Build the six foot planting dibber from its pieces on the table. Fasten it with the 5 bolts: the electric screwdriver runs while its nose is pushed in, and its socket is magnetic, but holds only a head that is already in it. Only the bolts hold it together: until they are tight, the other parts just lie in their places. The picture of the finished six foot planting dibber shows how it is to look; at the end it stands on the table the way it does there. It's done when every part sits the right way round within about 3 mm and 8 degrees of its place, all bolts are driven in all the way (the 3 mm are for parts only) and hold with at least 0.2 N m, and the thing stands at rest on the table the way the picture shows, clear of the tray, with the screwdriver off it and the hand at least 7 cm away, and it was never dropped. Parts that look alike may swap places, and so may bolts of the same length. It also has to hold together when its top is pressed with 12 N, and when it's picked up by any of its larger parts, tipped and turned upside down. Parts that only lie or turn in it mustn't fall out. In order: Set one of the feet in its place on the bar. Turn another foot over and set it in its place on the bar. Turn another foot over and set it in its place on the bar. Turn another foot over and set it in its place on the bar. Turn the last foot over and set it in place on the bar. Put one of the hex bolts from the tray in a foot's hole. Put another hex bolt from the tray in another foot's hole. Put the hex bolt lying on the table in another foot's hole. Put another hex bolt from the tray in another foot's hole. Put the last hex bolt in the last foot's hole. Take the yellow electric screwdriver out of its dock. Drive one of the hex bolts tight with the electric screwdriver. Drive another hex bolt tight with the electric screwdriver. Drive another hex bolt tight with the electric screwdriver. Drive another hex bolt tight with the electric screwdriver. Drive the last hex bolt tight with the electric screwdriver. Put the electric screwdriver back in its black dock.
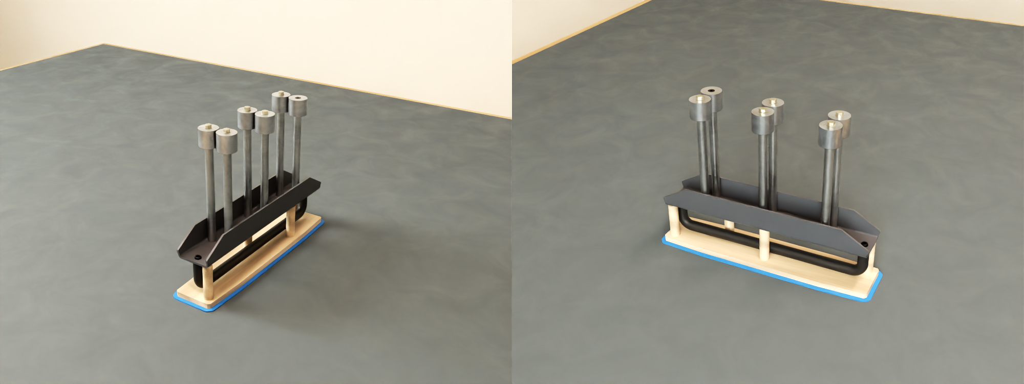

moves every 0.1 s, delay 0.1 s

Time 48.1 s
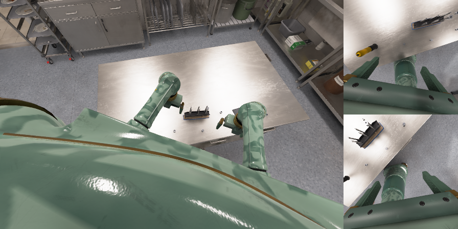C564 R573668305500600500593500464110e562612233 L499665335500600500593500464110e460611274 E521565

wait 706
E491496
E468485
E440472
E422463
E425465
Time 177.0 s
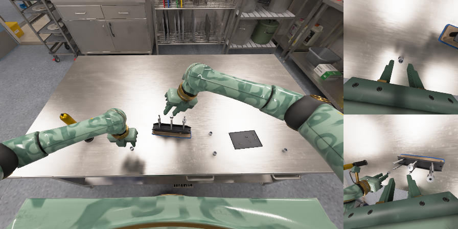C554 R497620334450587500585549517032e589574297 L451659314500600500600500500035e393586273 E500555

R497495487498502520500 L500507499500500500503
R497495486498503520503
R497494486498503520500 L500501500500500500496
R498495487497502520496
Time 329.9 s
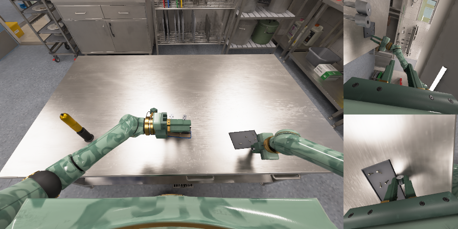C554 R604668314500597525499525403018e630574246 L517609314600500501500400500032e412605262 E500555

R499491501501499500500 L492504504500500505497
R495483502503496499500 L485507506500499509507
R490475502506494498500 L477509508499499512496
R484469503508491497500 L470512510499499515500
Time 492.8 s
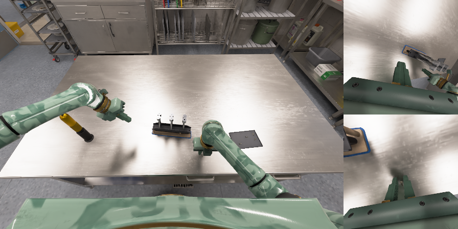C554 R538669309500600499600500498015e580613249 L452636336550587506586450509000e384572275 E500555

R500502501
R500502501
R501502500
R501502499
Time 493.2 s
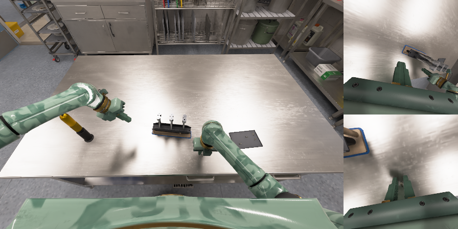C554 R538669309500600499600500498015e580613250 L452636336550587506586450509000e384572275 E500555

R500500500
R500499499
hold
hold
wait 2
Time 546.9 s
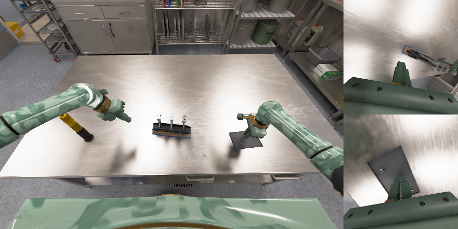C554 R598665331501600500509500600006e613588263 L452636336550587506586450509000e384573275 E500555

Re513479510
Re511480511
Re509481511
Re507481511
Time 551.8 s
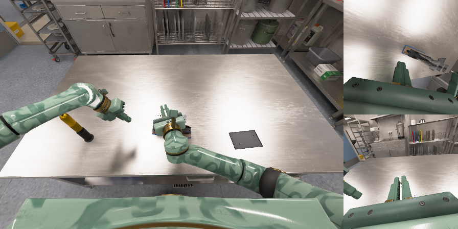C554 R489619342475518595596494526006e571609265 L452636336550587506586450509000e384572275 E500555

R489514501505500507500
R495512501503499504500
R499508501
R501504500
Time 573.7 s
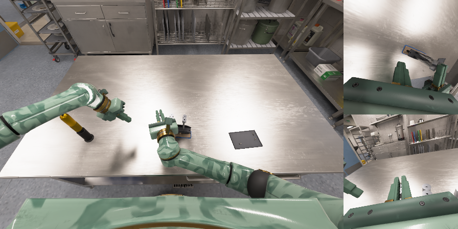C554 R485627343475518595597499526006e566610264 L452636336550587506586450509000e384573275 E500555

R499501500499500500508
R500499500
R501497499
R501496497
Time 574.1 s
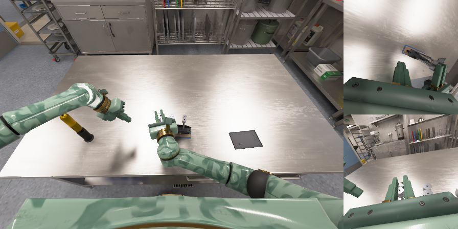C554 R485627343475518595597499526014e566610264 L452636336550587506586450509000e384573275 E500555

R502493495500500499500
R503489493499499497500
R507485490497499495500
R513482487496498492500
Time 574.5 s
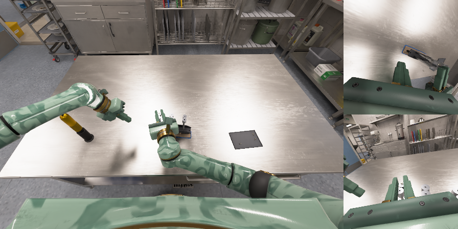C554 R486624341474520595596497527014e569610263 L452636336550587506586450509000e384573275 E500555

R520483485494497488500
R526486485493496485500e525496500
R531491486492496484500
R535497488491495483500
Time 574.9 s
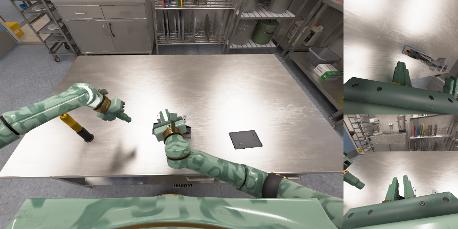C554 R495618335475533591593482532014e579609262 L452636336550587506586450509000e384573275 E500555

R537501490491494483500e533489503
R538503493491494483500
R537505494491493484500
R537507494491493485500
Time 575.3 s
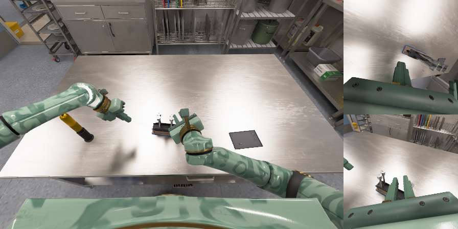C554 R510618331477550584583466543014e592604263 L452636336550587506586450509000e384572275 E500555

R537509494491492485500e534478505
R537510495491492485500
R538511495490491485500
R539513495490490486500
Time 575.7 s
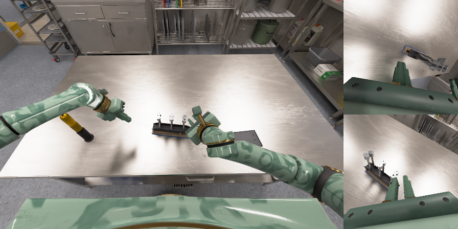C554 R525622328480564574569456557014e606595264 L452636336550587506586450509000e384573275 E500555

R540513495490490486500
R539514496490490487500
R538514496490489488500
R537516495489488488500
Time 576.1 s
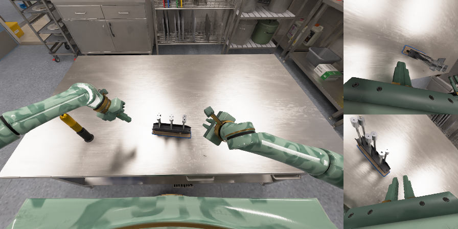C554 R541628327483578561550453573014e618583263 L452636336550587506586450509000e384573275 E500555

R536516494489488488500
R536516494489488489500
R534516494490487490500
R534517496490487491500
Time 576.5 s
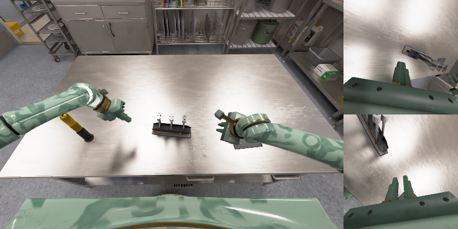C554 R556634324488588546529459587014e625574261 L452636336550587506586450509000e384573275 E500555

R534520496489487491500
R534522496489486491500
R533523496489486492500
R531523496488486493500
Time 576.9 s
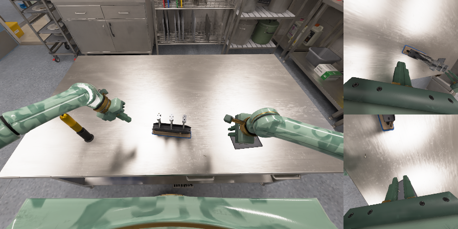C554 R572644322492596528503473596014e628569261 L452636336550587506586450509000e384573275 E500555

R530524496488486493500
R528526496489485494500
R523528496489486495500
R518529495490487495500
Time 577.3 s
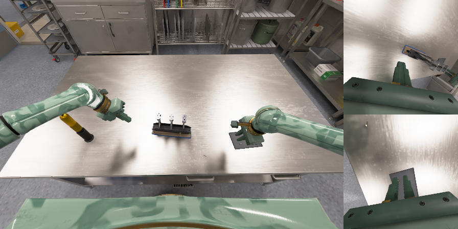C554 R583654321496599512484487598014e626571263 L452636336550587506586450509000e384573275 E500555

R512526496492490496500
R508522498494493497500
R504515499496496498500
R501509500
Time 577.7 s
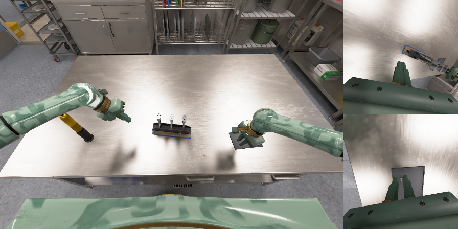C554 R587664320500600501471499596014e622575266 L452636336550587506586450509000e384572275 E500555

R500504500500499500500
hold
hold
hold
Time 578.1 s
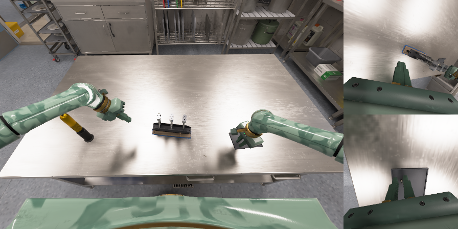C554 R587666320500600500470500595014e621576267 L452636336550587506586450509000e384573275 E500555

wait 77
R500501500500501500500
R499503500500503500500
R499504500
R500505500
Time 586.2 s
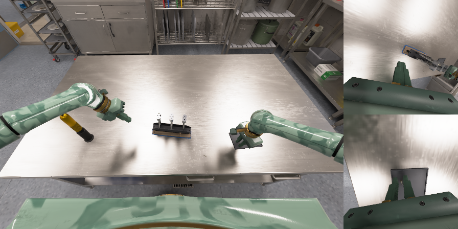C554 R587667320500600500472500596014e621576267 L452636336550587506586450509000e384573275 E500555

R500504500
R500503500
R499502500
R499502499
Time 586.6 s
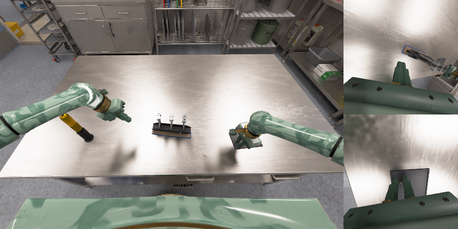C554 R587669320500600500472500596014e620577267 L452636336550587506586450509000e384573275 E500555

R500502499
R500500500
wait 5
R501499499500500500486
hold
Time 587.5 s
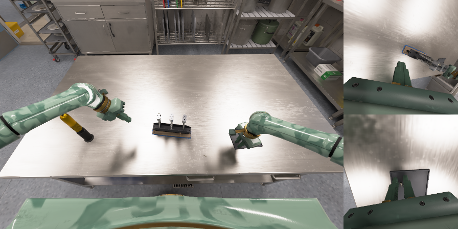C554 R587669320500600500472500596013e620577267 L452636336550587506586450509000e384573275 E500555

hold
hold
hold
R500500500
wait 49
R500499500
R499496500
R498491500501501502500
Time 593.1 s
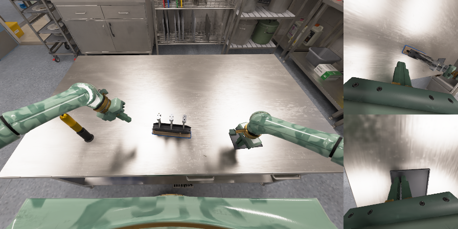C554 R587669320500600500472500596006e620577267 L452636336550587506586450509000e384573275 E500555

R494484501501502504500
R490478502501503507500
R483473504502504511500
R477470505503505515500
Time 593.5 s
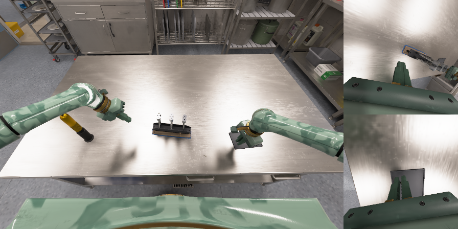C554 R583660321491600503476495597006e624573265 L452636336550587506586450509000e384573275 E500555

R470470506503506517500
R464470508503506518500
R460472509502506518500
R458472510502506519500
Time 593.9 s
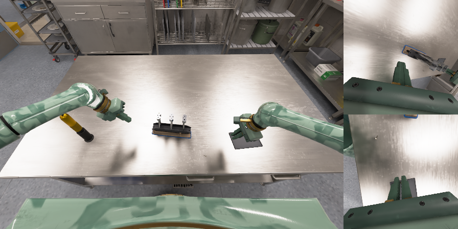C554 R571649324470595508485487598006e626571264 L452636336550587506586450509000e384573275 E500555

R457473511502506519500
R456474510502506519500
R455476510501506519500
R455477509501506520500
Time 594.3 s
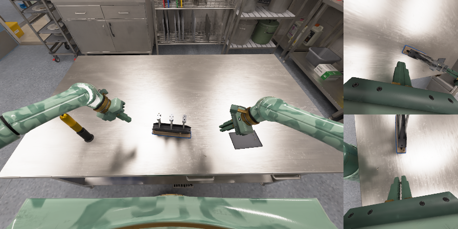C554 R550637329445582514500483599006e624573265 L452636336550587506586450509000e384573275 E500555

R456478510501505520500
R458478510500505519500
R458478508500504519500
R457478508500504519500
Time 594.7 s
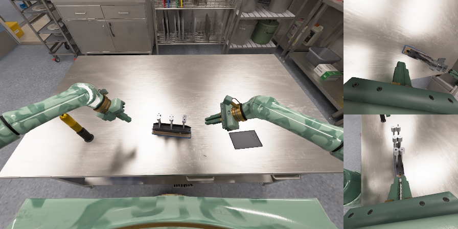C554 R532628333425564519511485598006e619579268 L452636336550587506586450509000e384573275 E500555

R457482509499504519500
R457485511499504520500
R459488511499503520500
R461492509499503519500
